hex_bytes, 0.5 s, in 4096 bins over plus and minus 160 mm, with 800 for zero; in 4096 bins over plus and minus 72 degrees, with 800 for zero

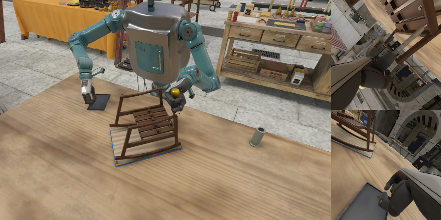R -395 646 810, 17 98 -11, -6 -10 -99, 1, tips 18 35 107, 19 58 108, 6 43 74. L 60 415 500, 25 2 -97, 97 2 25, 0, tips 35 -63 103, 20 -36 69, 5 -36 69. Base. Camera 678, 1 65 76, 100 -1 0

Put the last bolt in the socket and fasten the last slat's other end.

800800800800800800FE180080080080080080080080080082E8007F9800800800FFF800800800800800800800800800800800800
